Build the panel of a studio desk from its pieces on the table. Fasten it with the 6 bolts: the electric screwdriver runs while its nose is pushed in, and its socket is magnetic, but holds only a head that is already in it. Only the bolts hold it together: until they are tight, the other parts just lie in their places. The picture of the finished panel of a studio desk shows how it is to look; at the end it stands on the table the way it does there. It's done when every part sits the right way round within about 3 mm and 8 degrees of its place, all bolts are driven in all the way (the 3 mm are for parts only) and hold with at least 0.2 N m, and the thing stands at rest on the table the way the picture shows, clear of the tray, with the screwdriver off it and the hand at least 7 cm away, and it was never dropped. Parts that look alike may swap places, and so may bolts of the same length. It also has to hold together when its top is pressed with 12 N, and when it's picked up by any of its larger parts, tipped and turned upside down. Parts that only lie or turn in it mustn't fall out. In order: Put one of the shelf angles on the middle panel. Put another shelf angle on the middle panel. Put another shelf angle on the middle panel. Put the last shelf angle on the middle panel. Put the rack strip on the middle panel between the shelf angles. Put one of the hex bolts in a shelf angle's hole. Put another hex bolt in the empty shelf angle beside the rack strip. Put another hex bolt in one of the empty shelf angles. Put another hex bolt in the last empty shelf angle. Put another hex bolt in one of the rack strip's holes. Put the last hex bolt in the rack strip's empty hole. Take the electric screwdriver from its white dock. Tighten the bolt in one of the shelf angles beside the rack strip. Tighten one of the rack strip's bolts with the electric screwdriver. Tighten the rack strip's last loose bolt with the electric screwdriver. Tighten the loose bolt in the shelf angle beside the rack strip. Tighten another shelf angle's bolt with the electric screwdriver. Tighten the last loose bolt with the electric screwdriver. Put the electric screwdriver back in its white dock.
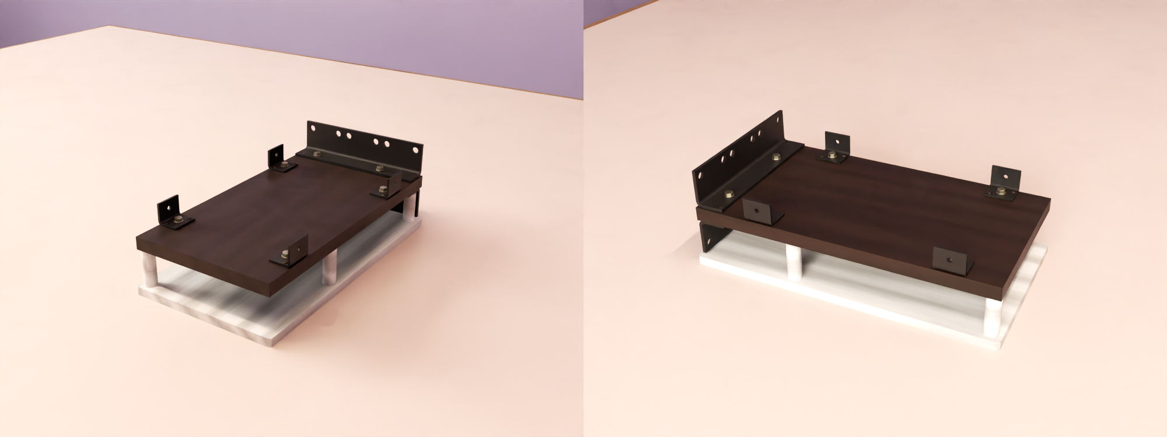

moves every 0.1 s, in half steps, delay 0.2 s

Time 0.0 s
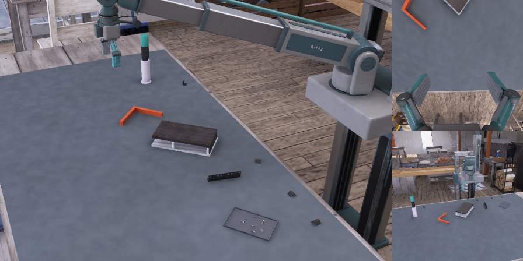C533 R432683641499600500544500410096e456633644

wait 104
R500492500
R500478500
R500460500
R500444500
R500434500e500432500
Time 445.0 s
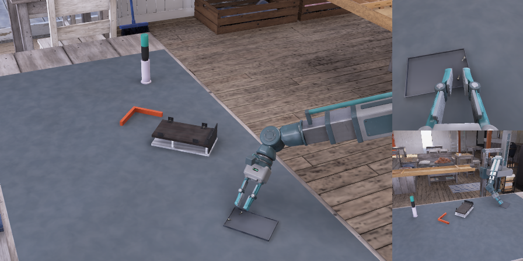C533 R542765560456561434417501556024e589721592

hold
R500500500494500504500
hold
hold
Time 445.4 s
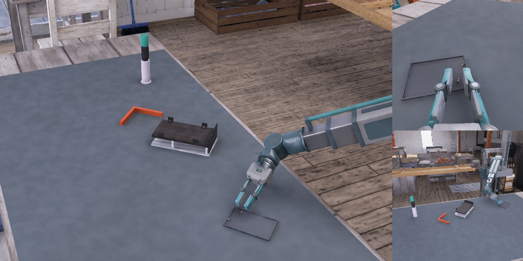C533 R543765561449542425417500556020e592730597

hold
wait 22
R502500502500504500500
R506498504500510500500
R510498506500518500500
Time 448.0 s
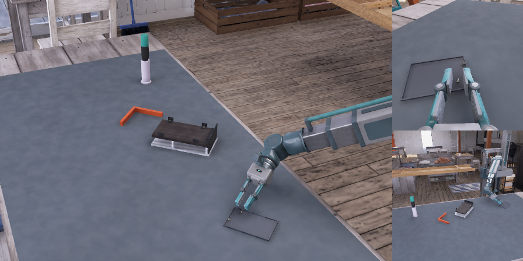C533 R542765561449541424417500556020e592730597

R512498506500522500500
R512500508500522500500
R510502508500518500500
hold
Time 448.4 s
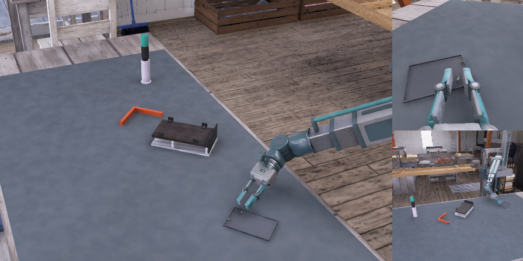C533 R544765561443541429422500563020e597729596

hold
hold
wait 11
R498502498500502500503
R496506496
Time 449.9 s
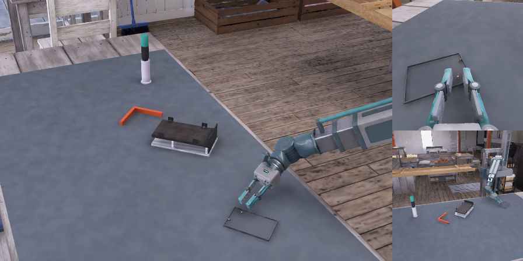C533 R545765562438541434427500569020e601729594

R492512492500504500493
R488518488502504500500
R488522486502506500489
R490524486
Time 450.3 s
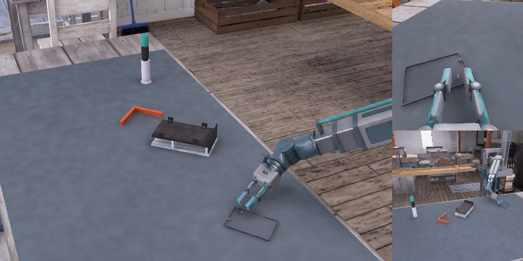C533 R544766562436541435428500570023e601730593

R492520490
R496514496
hold
hold
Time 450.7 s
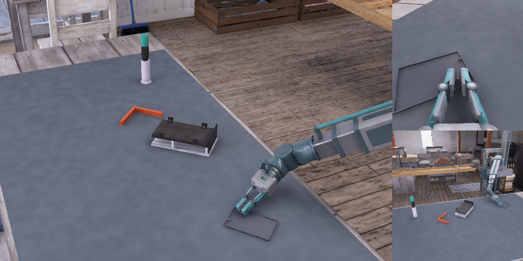C533 R542770559435541436430500571011e600733591

hold
hold
hold
hold
hold
R500502500
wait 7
R500502500500500500494
hold
hold
hold
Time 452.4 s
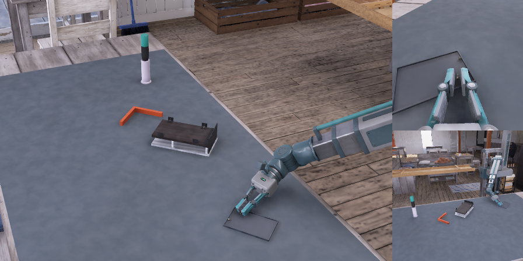C533 R542771559435541436430500571011e600734591

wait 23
R498500500
R500496500
R498490504
R496482508502502496500
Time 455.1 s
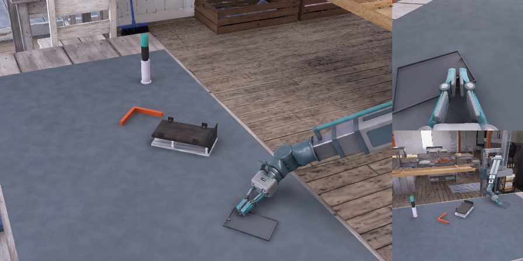C533 R542771559435541436430500571006e600734591

R491474524504502490500
R485468542506504480500
R477464567507506470500
R472462587511510460500
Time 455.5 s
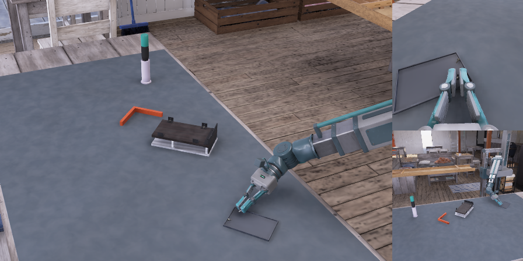C533 R542768561435543437430501572006e599731591

R466462601513512456500
R464462609515514452500
R464464611517516452500
R464464609519518452500
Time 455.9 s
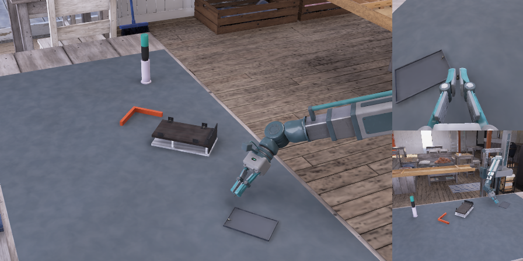C533 R537762574444559442435511575006e591718600

R464468607519518454500
R464470609519520454500
R462474609521520454500
R460476611523522453500
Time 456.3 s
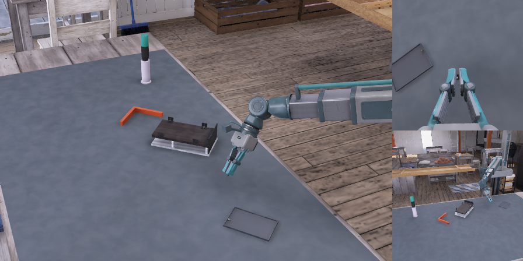C533 R531755593458578454447520582006e577705610

R459480613525522455500
R457484615527524455500
R459488615527524455500
R459490613529524457500
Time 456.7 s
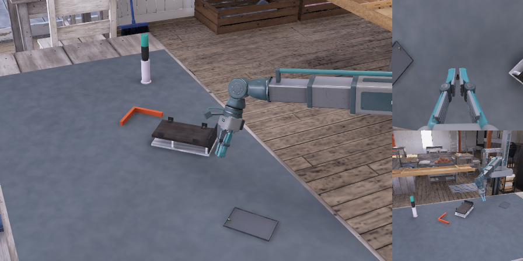C533 R525751612477592469463521591006e560695620

R460492609529524459500
R462494603529522461500
R468498591527520467500
R474506571523516473500
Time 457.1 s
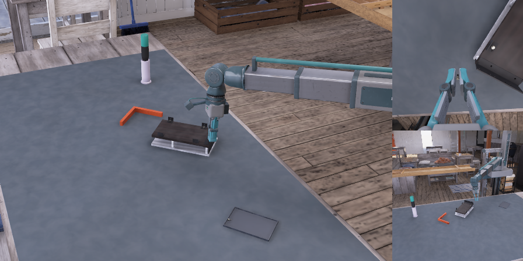C533 R518749632498599487482513597006e541690630

R483510546516510484500
R491512524
R496510508504502496500
hold
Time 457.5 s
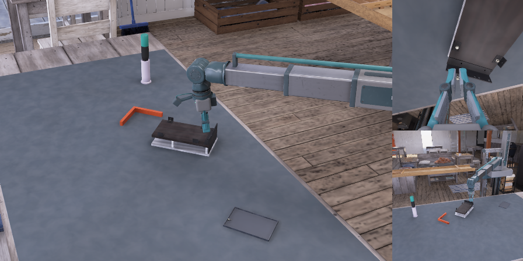C533 R513749645514599500493501600006e527691636

R500504500
R500502500
hold
hold
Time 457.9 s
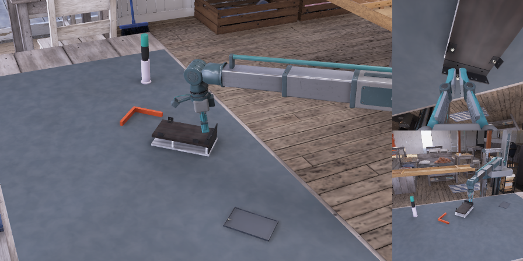C533 R512750646516599501494500600006e526692636

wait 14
R500502500
R500506500
R498514500
R498522500
R496528500
R496530500
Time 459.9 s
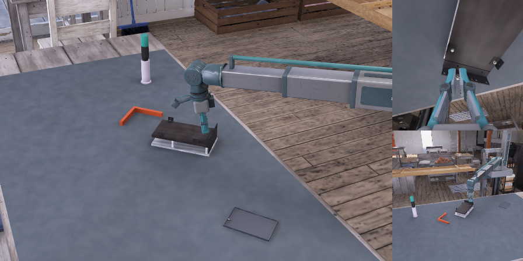C533 R512752646516599501494500600006e526693636

R496526500
R498522500
R500514500
R500508500
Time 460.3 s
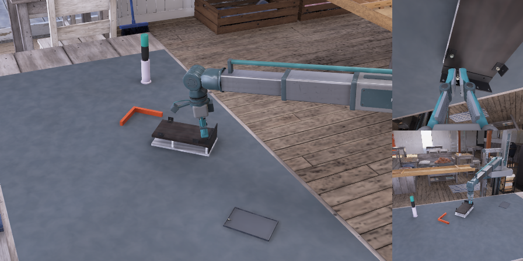C533 R512756646516599501494500600006e525697636

R500504500
hold
hold
hold
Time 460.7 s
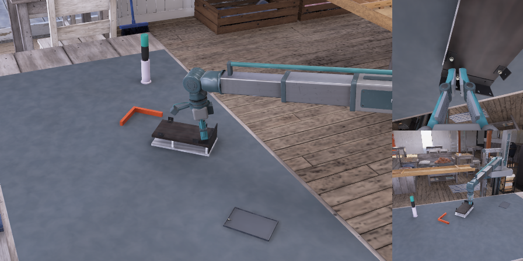C533 R511758646516599501494500600006e525699636

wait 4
R500502500
hold
hold
hold
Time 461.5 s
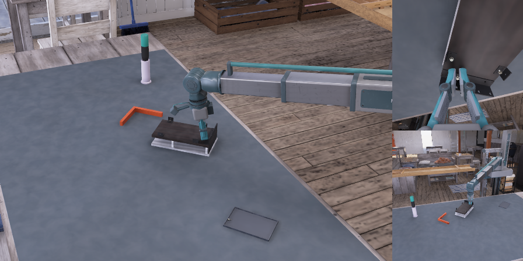C533 R511758646516599501494500600006e525699636

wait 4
R502502500
R504500500
R506500500
R506500502
hold
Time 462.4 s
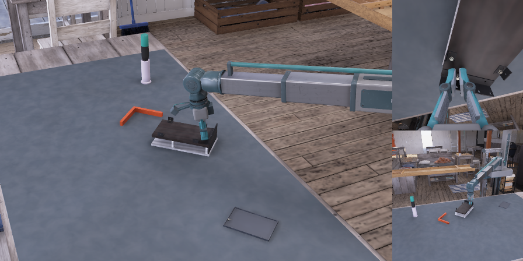C533 R512758646516599501494500600006e525699636

hold
R498502502
R496502500
R498502498
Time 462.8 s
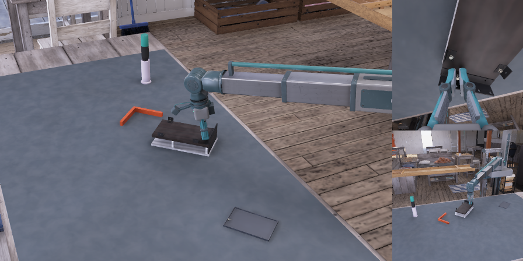C533 R512758646516599501494500600006e526699636

R500502496
R502502498
R504502500
hold
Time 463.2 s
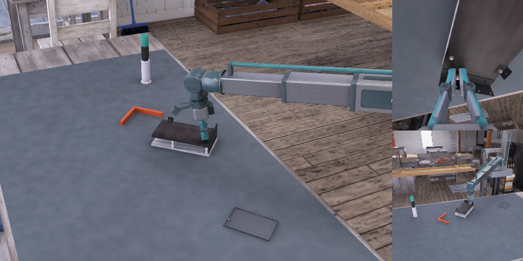C533 R512759646516599501494500600006e526699636

R502500502
R500502502
hold
hold
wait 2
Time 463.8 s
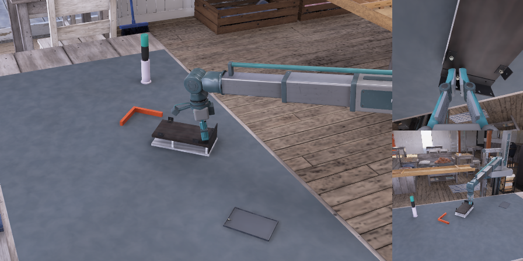C533 R512759646516599501494500600006e526699636

hold
hold
hold
R500504500
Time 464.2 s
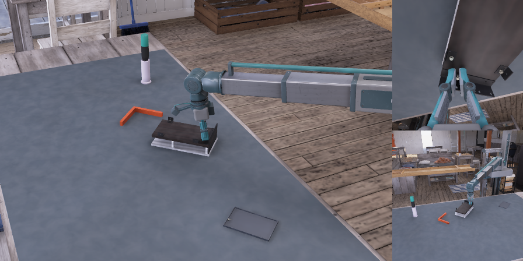C533 R512759646516599501494500600006e526699636

hold
R502506500
R502504502
R500502502
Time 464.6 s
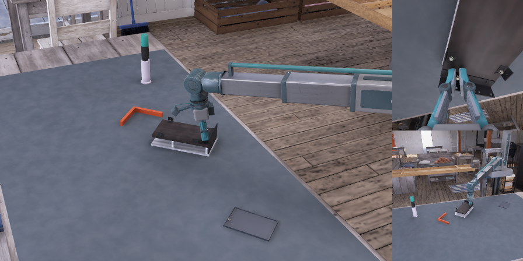C533 R512759646516599501494500600006e526700636

hold
R500500502500500500508
hold
hold
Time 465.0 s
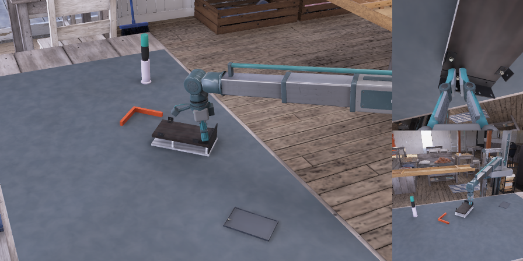C533 R512760646516599501494500600006e526700636

R500500500
hold
hold
hold
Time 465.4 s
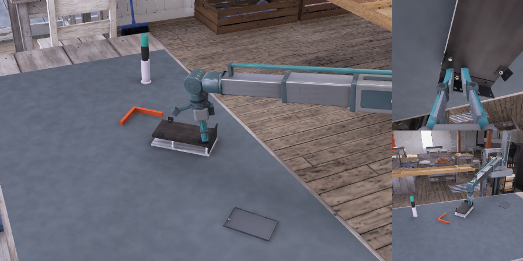C533 R512760647516599501494500600014e526700637

hold
hold
hold
hold
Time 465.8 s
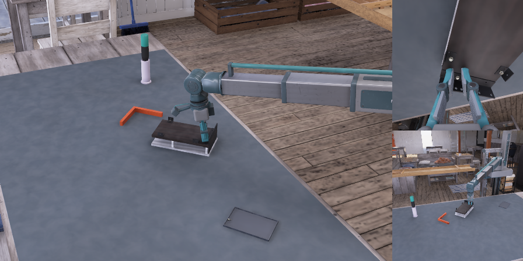C533 R512760646516599501494500600014e526700636

hold
hold
hold
hold
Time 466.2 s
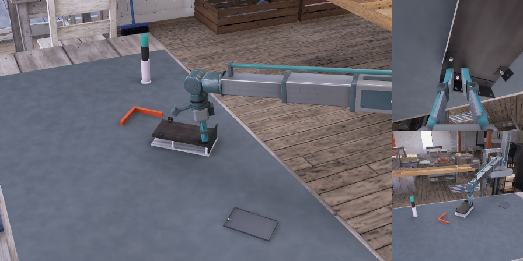C533 R512760646516599501494500600014e526700636

hold
hold
hold
hold
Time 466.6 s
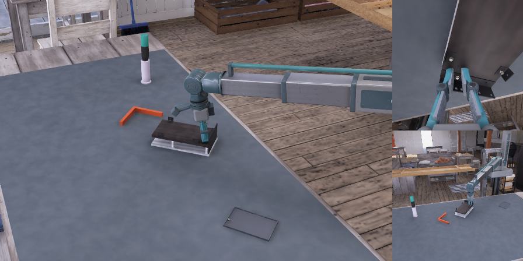C533 R512760646516599501494500600014e526700636

hold
hold
hold
hold
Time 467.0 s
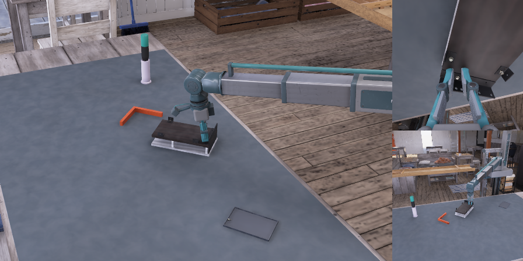C533 R512760646516599501494500600014e526700636

hold
hold
hold
hold
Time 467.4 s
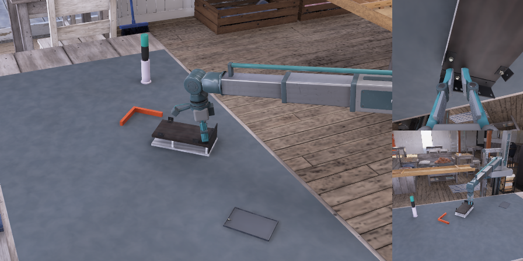C533 R512760646516599501494500600014e526700636

hold
hold
hold
hold
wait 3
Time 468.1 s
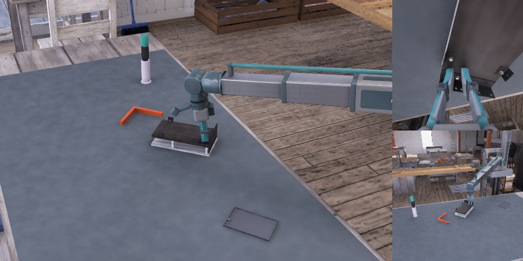C533 R512760646516599501494500600014e526700636

hold
hold
hold
hold
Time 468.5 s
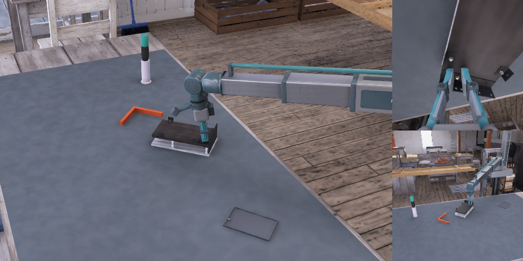C533 R512760646516599501494500600014e526700636

hold
hold
hold
hold
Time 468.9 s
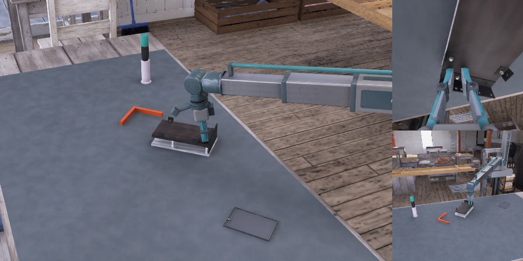C533 R512760646516599501494500600014e526700636

hold
hold
hold
hold
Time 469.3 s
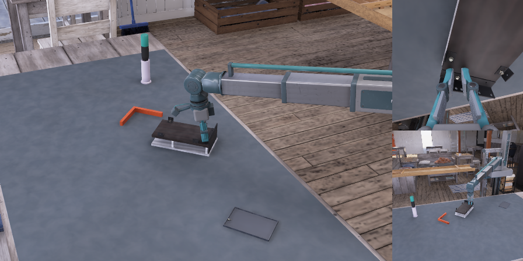C533 R512760646516599501494500600014e526700636

hold
hold
hold
hold
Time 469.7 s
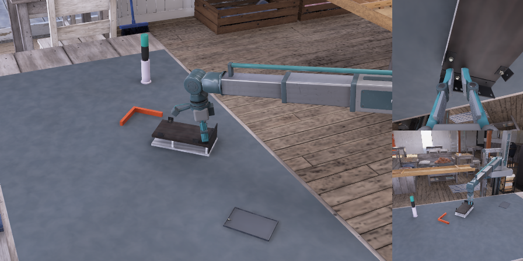C533 R512760646516599501494500600014e526700636

hold
hold
hold
hold
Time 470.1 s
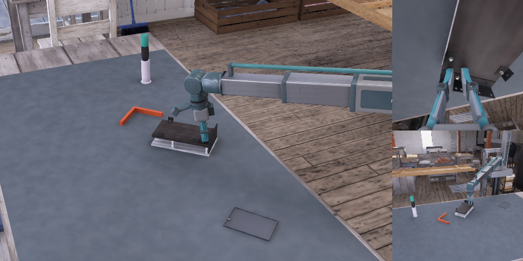C533 R512760646516599501494500600014e526700636

hold
hold
hold
hold
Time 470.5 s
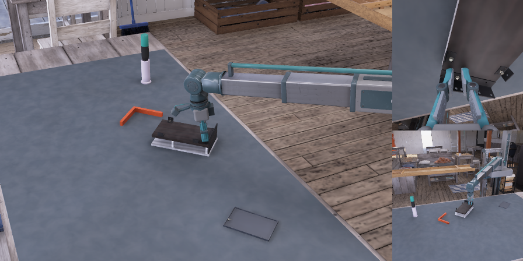C533 R512760646516599501494500600014e526700636

hold
hold
hold
hold
hold
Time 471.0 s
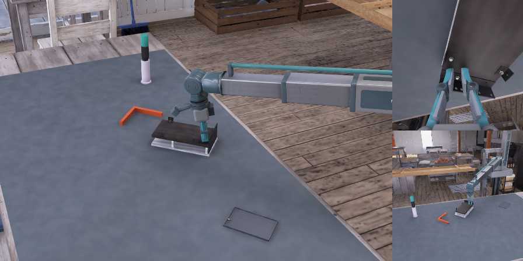C533 R512760646516599501494500600014e526700636

hold
hold
hold
R500496500
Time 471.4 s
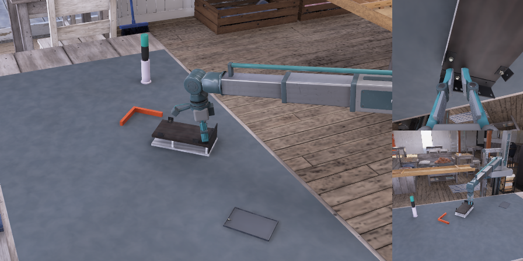C533 R512760646516599501494500600014e526700636

R500492500500500500504
R500484498500496500500
R502474494500492500500
R508466480496476500500
